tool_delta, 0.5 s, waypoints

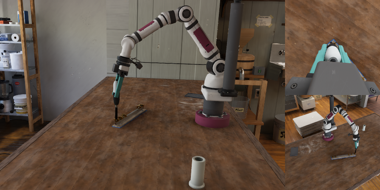R -117 306 1184, -24 97 -7, -35 -1 94, 30. Camera 470, 1 25 97, 100 -2 0

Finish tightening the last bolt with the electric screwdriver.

R497499505500500500491
